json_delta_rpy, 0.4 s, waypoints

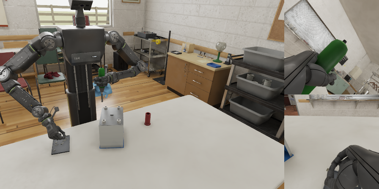R 399 -245 71, 13 61 -78, 96 -27 -5, 0, tips 16 34 90, 16 45 91, 6 38 52, -8 36 47, -18 35 43. L 342 -30 378, 10 -99 12, -97 -12 -21, 0, tips 13 -45 102, 17 -65 105, 3 -39 104, -10 -50 102, -24 -52 91. Base. Camera 1340 -369 791, -74 51 -44, 54 84 5

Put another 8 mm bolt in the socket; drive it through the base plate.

{"right": {"position": {"x": -7.9, "y": 39.5, "z": 55.3}, "rotation": {"roll": 18.7, "pitch": -5.1, "yaw": 6.6}, "thumb": {"thumb_x": -0.1, "thumb_y": 3.1, "thumb_z": -2.0}, "index": {"index_x": 0.1, "index_y": -3.9, "index_z": -2.2}, "middle": {"middle_x": 0.0, "middle_y": -0.8, "middle_z": 0.6}, "ring": {"ring_x": -0.5, "ring_y": -0.5, "ring_z": 0.5}, "little": {"little_x": 0.6, "little_y": -0.7, "little_z": 0.8}}, "left": {"position": {"x": 30.5, "y": -33.1, "z": 23.0}, "rotation": {"roll": -12.8, "pitch": 2.8, "yaw": 7.4}, "thumb": {"thumb_x": 0.1, "thumb_y": -25.2, "thumb_z": -14.1}, "index": {"index_x": 0.2, "index_y": 7.7, "index_z": -0.3}, "middle": {"middle_x": 2.0, "middle_y": 12.7, "middle_z": -6.7}, "ring": {"ring_x": 0.0, "ring_y": 0.1, "ring_z": 0.0}, "little": {"little_x": 0.4, "little_y": 0.7, "little_z": -0.1}}, "base": {"forward": 0.0, "left": -0.1, "turn_left": 0.0}}
